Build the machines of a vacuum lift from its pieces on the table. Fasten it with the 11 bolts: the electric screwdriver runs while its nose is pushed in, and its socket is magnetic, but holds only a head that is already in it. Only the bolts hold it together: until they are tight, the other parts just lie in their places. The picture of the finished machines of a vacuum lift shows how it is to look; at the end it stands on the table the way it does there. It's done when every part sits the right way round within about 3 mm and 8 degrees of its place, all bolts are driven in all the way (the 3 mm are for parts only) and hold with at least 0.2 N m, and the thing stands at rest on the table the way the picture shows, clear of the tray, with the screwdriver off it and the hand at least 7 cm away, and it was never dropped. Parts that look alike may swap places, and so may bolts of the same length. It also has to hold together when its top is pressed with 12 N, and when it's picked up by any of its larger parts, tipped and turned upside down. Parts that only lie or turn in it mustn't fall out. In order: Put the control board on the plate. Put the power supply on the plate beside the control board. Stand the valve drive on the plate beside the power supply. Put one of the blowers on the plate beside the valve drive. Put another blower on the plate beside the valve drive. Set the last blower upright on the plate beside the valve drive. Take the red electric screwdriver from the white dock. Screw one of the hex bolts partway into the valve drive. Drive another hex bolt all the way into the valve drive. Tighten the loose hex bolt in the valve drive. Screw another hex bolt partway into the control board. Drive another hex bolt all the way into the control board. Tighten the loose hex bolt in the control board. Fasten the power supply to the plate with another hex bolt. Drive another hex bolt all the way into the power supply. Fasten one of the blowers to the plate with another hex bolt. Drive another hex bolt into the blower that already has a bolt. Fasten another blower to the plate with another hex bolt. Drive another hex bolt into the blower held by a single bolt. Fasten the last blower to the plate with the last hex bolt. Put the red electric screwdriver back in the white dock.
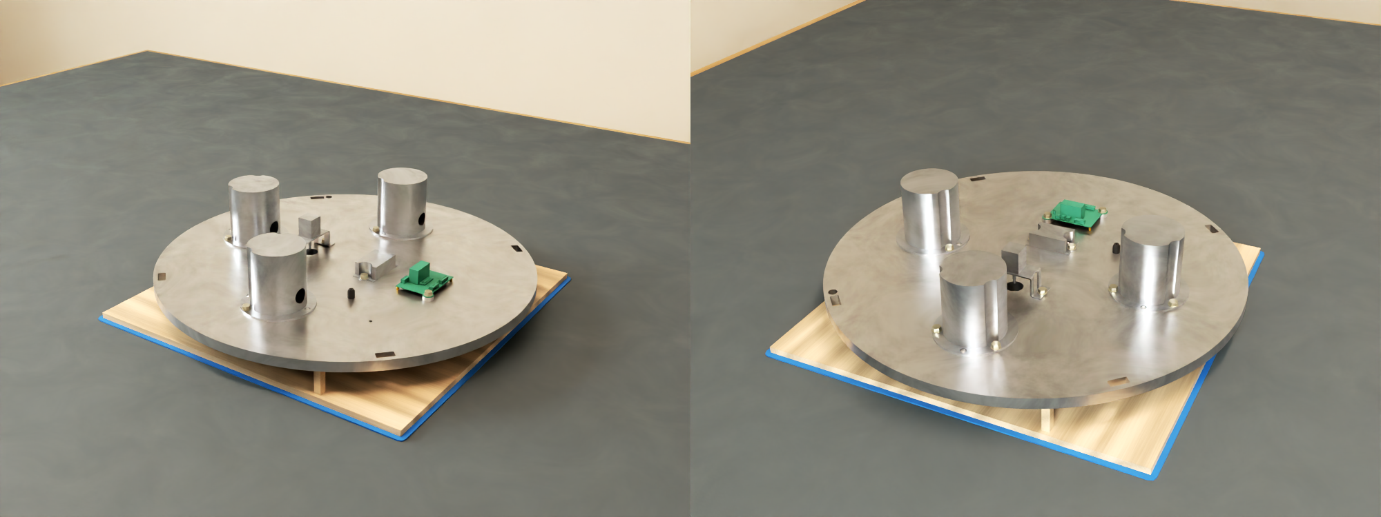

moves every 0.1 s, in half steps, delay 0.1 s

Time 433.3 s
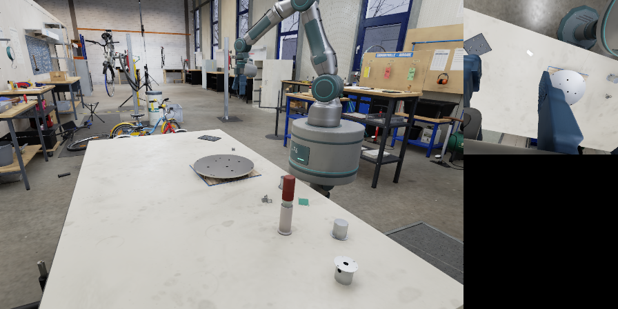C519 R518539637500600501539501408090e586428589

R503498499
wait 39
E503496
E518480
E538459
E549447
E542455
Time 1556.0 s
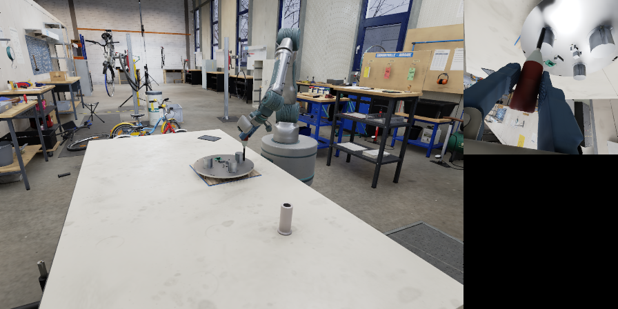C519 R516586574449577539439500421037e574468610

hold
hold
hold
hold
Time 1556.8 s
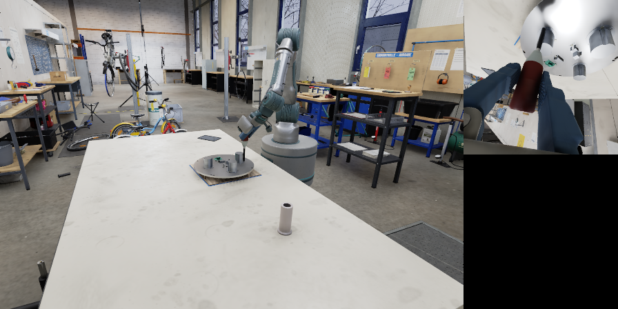C519 R516587574449577539439500421037e574468609

hold
hold
hold
hold
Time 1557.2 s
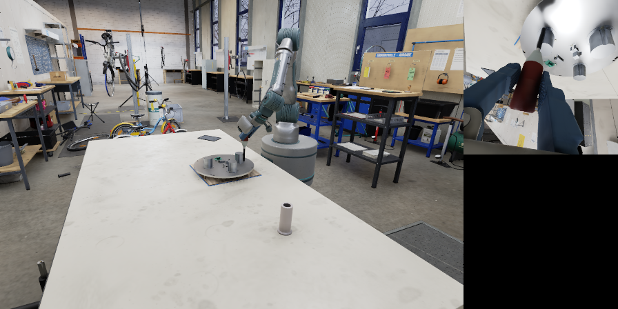C519 R516587574449577539439500421037e574468609

hold
hold
hold
hold
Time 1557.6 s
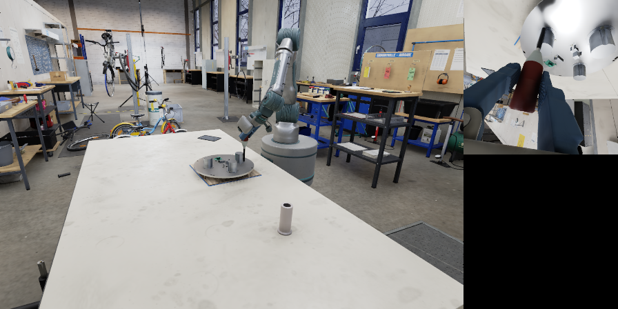C519 R516587574449577539439500421037e574468609

hold
hold
hold
R502502503
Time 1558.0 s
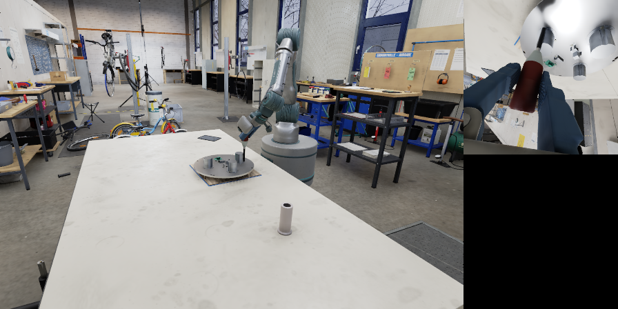C519 R516587574449577539439500421037e574468609

R501504502
hold
R500504503
hold
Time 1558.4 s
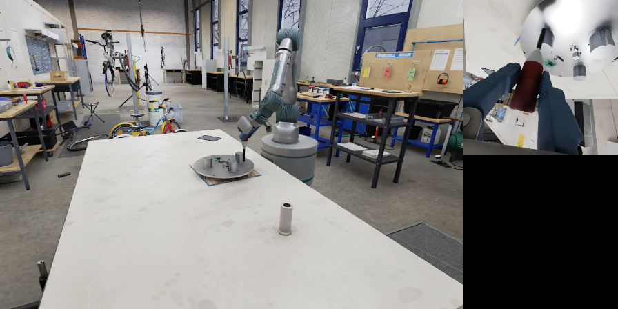C519 R516587573449577539439500421037e574469609

R502504503
hold
hold
hold
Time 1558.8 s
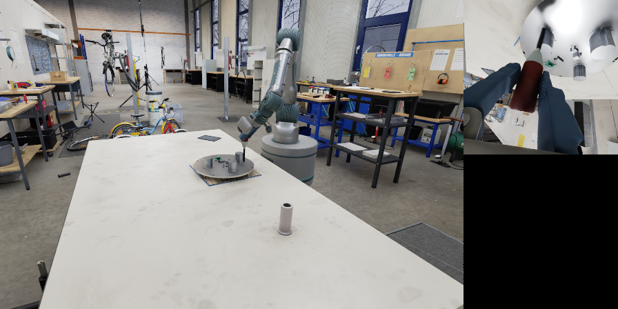C519 R516587574449577539439500420037e574469609

R501504504
hold
R502504503
hold
